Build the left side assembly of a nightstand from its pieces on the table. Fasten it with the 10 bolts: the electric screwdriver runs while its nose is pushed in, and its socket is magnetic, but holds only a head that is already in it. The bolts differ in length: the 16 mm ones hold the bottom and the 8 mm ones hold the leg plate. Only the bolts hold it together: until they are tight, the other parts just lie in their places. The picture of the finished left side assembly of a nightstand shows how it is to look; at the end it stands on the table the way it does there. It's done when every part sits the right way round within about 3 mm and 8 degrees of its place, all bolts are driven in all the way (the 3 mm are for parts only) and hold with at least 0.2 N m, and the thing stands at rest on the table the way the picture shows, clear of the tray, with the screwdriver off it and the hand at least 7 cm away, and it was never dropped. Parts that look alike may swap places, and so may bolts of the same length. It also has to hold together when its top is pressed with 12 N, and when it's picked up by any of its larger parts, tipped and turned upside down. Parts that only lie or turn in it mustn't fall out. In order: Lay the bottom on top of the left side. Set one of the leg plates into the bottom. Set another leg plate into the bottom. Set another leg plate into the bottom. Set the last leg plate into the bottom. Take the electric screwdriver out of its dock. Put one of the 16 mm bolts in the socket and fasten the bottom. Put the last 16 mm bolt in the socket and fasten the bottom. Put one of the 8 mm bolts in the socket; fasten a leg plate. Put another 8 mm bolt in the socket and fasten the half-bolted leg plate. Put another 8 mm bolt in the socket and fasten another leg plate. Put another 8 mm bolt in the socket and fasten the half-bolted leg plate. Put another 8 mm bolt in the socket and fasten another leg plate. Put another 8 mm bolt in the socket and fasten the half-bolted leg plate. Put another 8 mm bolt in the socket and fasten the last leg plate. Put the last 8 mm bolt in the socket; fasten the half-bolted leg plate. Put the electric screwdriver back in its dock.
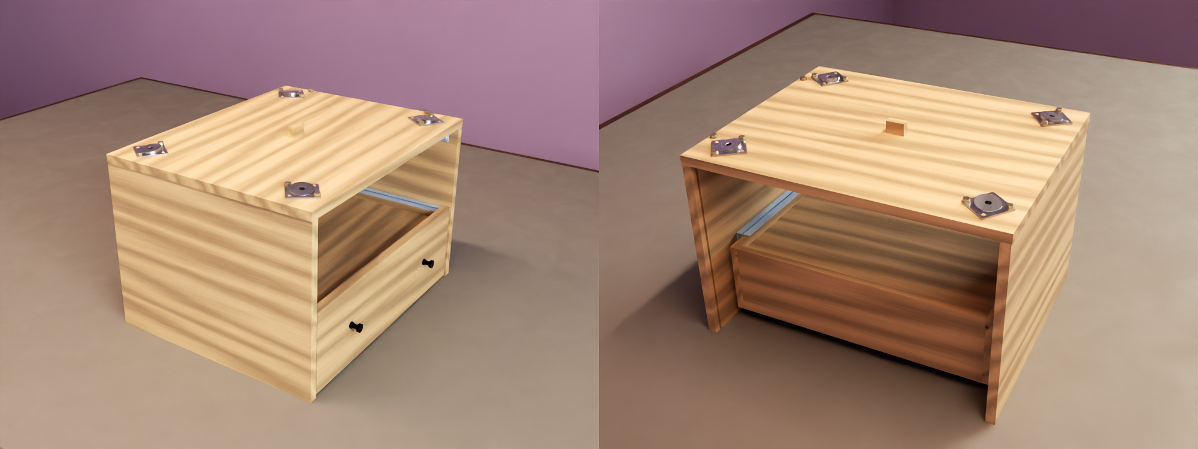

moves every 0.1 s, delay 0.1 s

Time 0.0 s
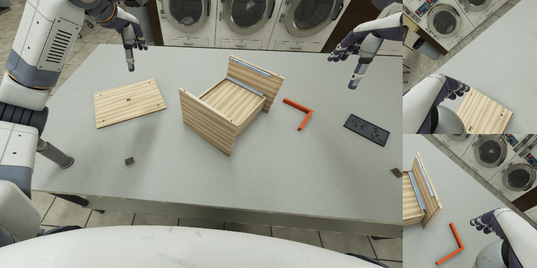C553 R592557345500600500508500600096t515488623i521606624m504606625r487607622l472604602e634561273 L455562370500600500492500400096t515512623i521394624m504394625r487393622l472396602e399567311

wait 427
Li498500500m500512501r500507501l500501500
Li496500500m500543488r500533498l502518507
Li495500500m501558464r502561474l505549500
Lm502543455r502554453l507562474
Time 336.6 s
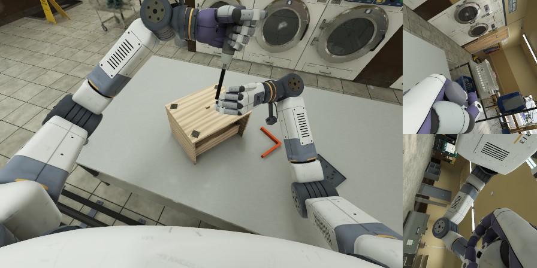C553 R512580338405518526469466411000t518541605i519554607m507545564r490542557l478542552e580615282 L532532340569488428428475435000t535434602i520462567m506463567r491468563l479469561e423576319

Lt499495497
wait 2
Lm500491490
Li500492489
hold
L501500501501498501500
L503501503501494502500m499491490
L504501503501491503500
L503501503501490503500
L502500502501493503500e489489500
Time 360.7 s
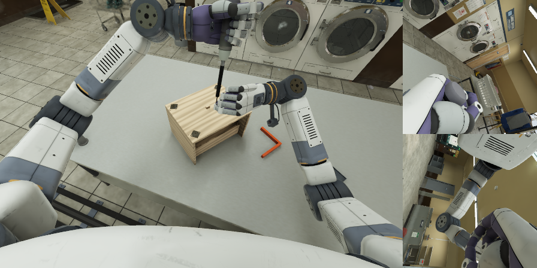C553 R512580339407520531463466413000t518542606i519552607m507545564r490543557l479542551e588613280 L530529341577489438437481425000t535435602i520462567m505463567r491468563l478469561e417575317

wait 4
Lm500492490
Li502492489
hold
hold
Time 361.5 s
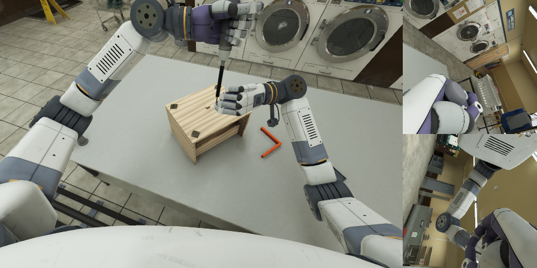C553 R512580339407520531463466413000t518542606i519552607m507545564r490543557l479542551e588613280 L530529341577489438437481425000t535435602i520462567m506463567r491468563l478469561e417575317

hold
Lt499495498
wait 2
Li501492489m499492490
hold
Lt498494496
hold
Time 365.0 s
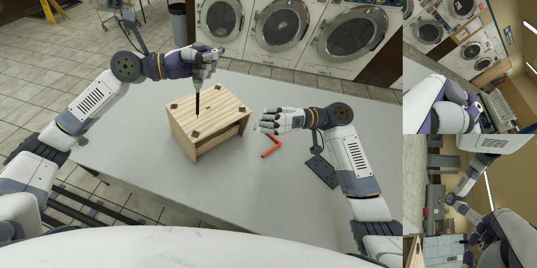C553 R546599333422544545438452438002t518535606i518559608m506543574r490541565l478539560e610613254 L513553338586496449449498414000t535435601i520462567m505463567r491468563l478469561e399591298

R544531493486512493500 L480539495506496499500t498496498
R544530494487512493500 L488532497504497499500m500492490e495517474
R545531494487512493500 L494527498
R545531494487512493500e517484478 L498520499
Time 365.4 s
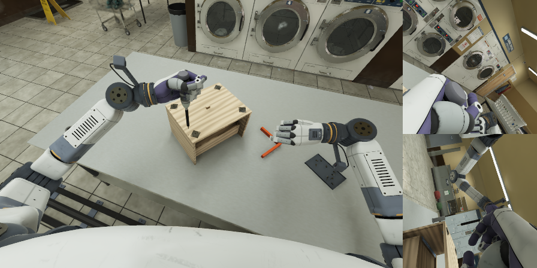C553 R565613330435560547424449460002t518535606i518559608m506543574r490541566l478539560e618609242 L505569336589499455455506411000t535435602i520462567m505463567r491468563l478469561e395601284

R544531493487512492500 L499515500
R544530494487512492500 L500508500
R545531494486512492500 Li501492490
R544530494486512493500 Lt499495497
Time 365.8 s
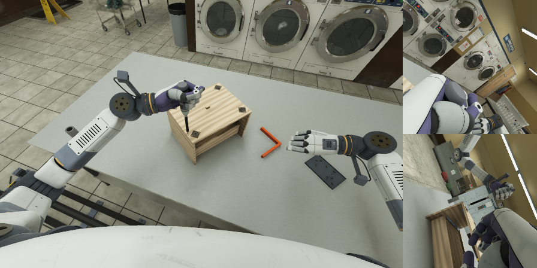C553 R584626327450575544414452484002t518535606i518559608m506543574r490541566l478539560e624603234 L504576336589499455455507411000t535435602i520462567m505463567r491468563l478469561e396605280

R544531494486512493500
R545532494487512492500e509488496 Lm501492490
R545532495487512492500
R544532495487512492500
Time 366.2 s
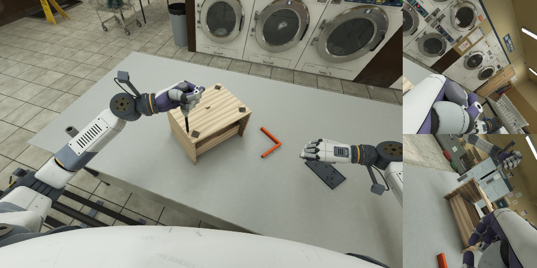C553 R603640325465587535408461508002t518535606i518559608m506543574r490541566l478539560e628598231 L505576336589499455455507411000t535435602i520462567m505463567r491468563l478469561e396605280

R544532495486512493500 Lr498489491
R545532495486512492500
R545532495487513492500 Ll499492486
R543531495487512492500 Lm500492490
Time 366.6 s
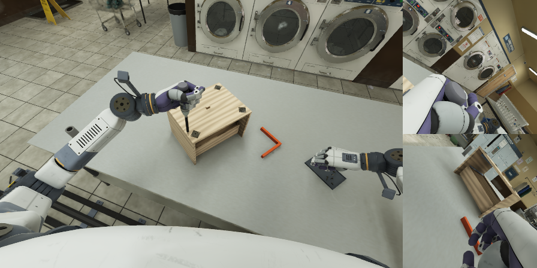C553 R622654322480596522408474530002t518535606i518559608m506543574r490541566l478539560e630596234 L505575336589499455455507411000t535435602i520462567m506463567r490468563l478469561e396605280

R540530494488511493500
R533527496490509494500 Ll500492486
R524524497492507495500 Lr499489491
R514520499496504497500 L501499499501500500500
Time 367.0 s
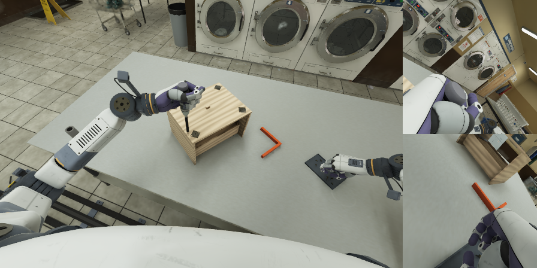C553 R639666319491599507413489548002t518535606i518559608m506543574r490541566l478539560e629596241 L504576336589499455455506411000t535435602i520462567m506463567r490468563l478469561e395604280

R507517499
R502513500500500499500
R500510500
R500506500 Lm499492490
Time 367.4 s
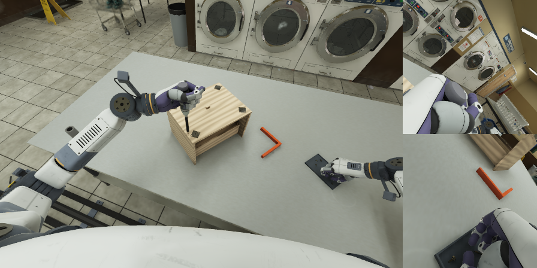C553 R644673319494600504414493551002t518535606i518559608m506543574r490541566l478539560e627598246 L505575336589499455455507411000t535435602i520462567m506463567r491468563l478469561e396605280

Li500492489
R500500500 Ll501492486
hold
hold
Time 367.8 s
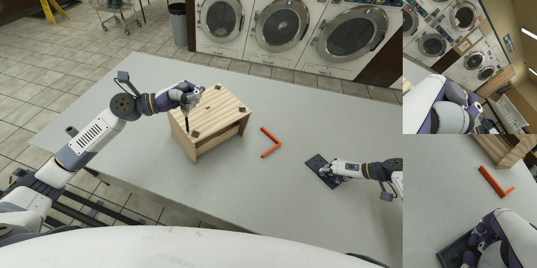C553 R643675319494600504414493551002t518535606i518559608m506543574r490541566l478539560e626599247 L505575336589499455455507411000t535435602i520461567m505463567r491468563l478469561e396605280

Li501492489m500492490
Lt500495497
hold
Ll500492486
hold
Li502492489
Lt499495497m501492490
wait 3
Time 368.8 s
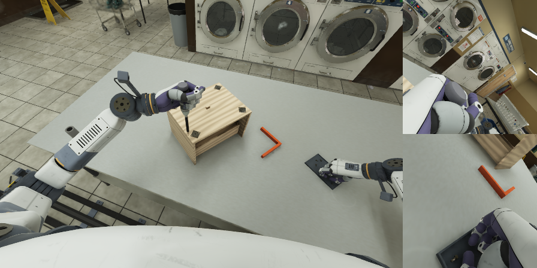C553 R643675319494600504414493551002t518535606i518559608m506543574r490541566l478539560e626599247 L505575336589499455455507411000t535435602i520462567m506463567r491468563l478469561e396605280

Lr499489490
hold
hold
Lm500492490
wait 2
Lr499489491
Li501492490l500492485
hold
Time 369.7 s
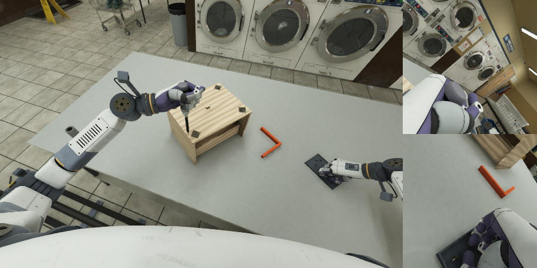C553 R643675319494600504414493551002t518535606i518559608m506543574r490541566l478539560e626599247 L505575336589499455455507411000t535435602i520462567m506463567r491468563l478469561e396605280

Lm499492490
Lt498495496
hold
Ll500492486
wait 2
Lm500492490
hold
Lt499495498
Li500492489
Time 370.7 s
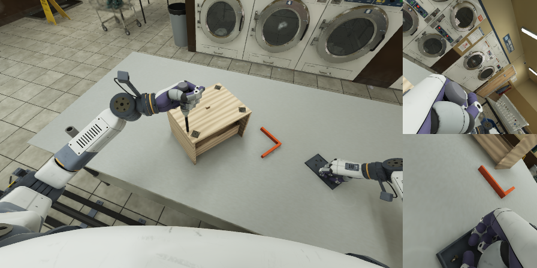C553 R643675319494600504414493551002t518535606i518559608m506543574r490541566l478539560e626599247 L505575336589499455455507411000t535434601i520461567m505463567r491468563l478469561e396605280

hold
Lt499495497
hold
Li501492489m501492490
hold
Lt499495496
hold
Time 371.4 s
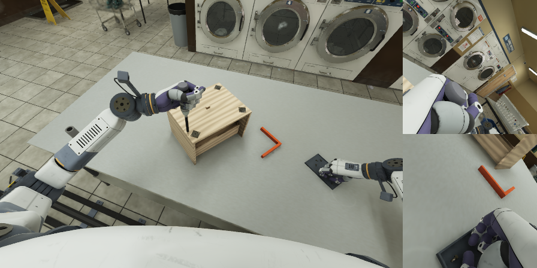C553 R643675319494600504414493551002t518535606i518559608m506543574r490541566l478539560e626599247 L505575336589499455455507411000t535435602i520461567m506463567r491468563l478469561e396605280

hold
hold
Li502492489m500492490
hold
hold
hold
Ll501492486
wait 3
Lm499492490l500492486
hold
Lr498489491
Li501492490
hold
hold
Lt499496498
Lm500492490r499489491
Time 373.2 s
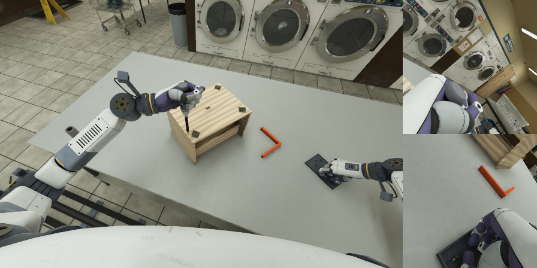C553 R643675319494600504414493551002t518535606i518559608m506543574r490541566l478539560e626599247 L505575336589499455455507411000t535435602i520461567m505463567r490468563l478469561e396605280

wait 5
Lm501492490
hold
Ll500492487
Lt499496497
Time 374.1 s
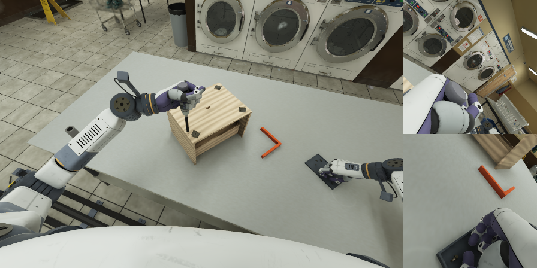C553 R643675319494600504414493551002t518535606i518559608m506543574r490541566l478539560e626599247 L505575336589499455455507411000t535435602i520461567m506463567r491468563l479469561e396605280

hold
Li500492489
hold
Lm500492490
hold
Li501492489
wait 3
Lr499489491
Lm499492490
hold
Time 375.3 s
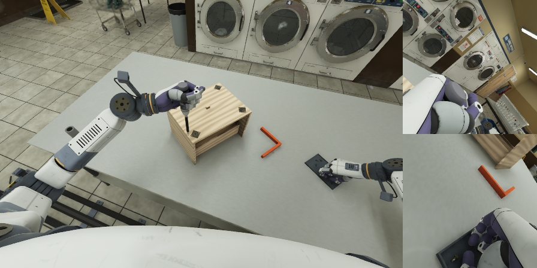C553 R643675319494600504414493551002t518535606i518559608m506543574r490541566l478539560e626599247 L505575336589499455455507411000t535435602i520461567m505463567r491468563l478469561e396605280

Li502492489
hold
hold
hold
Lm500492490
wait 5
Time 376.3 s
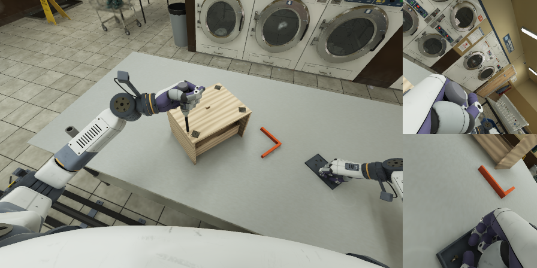C553 R643675319494600504414493551002t518535606i518559608m506543574r490541566l478539560e626599247 L505575336589499455455507411000t535435602i520461567m505463567r491468563l478469561e396605280

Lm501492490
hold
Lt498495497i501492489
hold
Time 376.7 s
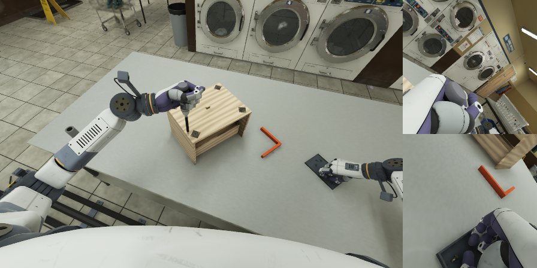C553 R643675319494600504414493551002t518535606i518559608m506543574r490541566l478539560e626599247 L505575336589499455455507411000t535435602i520461567m506463567r491468563l478469561e396605280

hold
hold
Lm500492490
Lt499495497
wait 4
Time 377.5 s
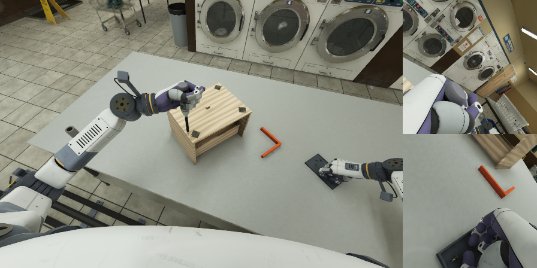C553 R643675319494600504414493551002t518535606i518559608m506543574r490541566l478539560e626599247 L505575336589499455455507411000t535435602i520461567m506463567r491468563l478469561e396605280

Lm499492490
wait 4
R500496500 Li500492490
R501489500
R501484500e508491491 Lm500492490
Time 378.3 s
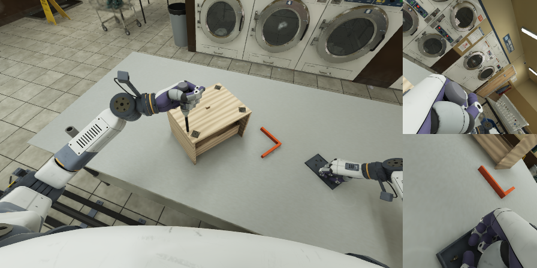C553 R643675319494600504414493551002t518535606i518559608m506543574r490541566l478539560e626599246 L505575336589499455455507411000t535435602i520461567m505463567r491468563l478469561e396605280

R500482499
R500486499 Li501492489
R500493500
Ll501492486
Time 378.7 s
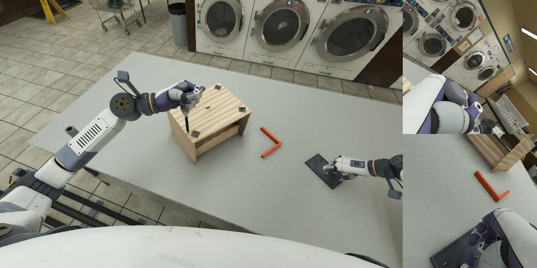C553 R644668319495600504414493551002t518535606i518559608m506543574r490541566l478539560e630595243 L505575336589499455455507411000t535435602i520461567m505463567r491468563l478469561e396604280

Lm501492490
R500500500 Li502492489
hold
hold
hold
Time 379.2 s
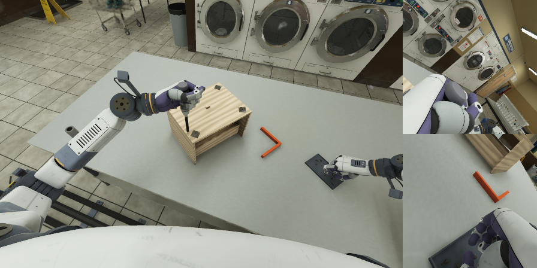C553 R644668319494600504414493551002t518535606i518559608m506543574r490541566l478539560e630595243 L505575336589499455455507411000t535435602i520461567m506463567r491468563l479469561e396604280

hold
hold
Lm500492490
Ll500492487
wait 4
Li501492489m499492490
Lt500495496
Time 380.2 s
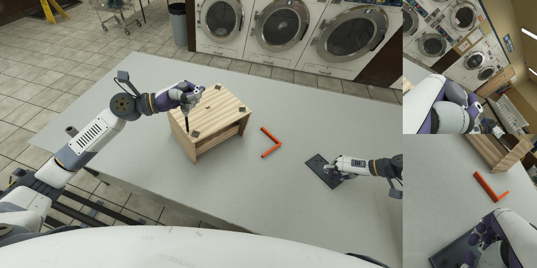C553 R644668319494600504414493551002t518535606i518559608m506543574r490541566l478539560e630595243 L505575336589499455455507411000t535435602i520461567m505463567r491468563l478469561e396605280

hold
hold
hold
Lt499496497
hold
Lm500492490
Lt499496498
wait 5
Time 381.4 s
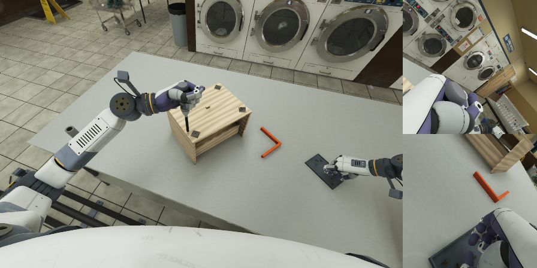C553 R644668319494600504414493551002t518535606i518559608m506543574r490541566l478539560e630595243 L505575336589499455455507411000t535435602i520461567m505463567r491468563l478469561e396605280

Lt498496498m501492490
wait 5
Li500492489
Lm500492490
hold
hold
hold
Li501492489
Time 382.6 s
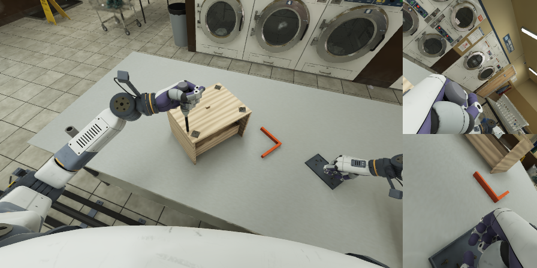C553 R644668319494600504414493551002t518535606i518559608m506543574r490541566l478539560e630595243 L505575336589499455455507411000t534435602i520461567m506463567r491468563l478469561e396605280

hold
Lm499492490
Ll500492487
Li502492489
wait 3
Lt499495497m500492490
hold
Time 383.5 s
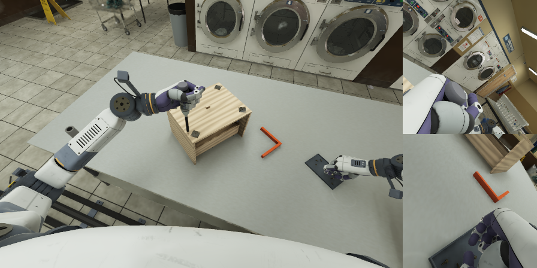C553 R644668319494600504414493551002t518535606i518559608m506543574r490541566l478539560e630595243 L505575336589499455455507411000t535435602i520461567m505463567r491468563l478469561e396605280

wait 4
Lm501492490
hold
hold
hold
Li501492489
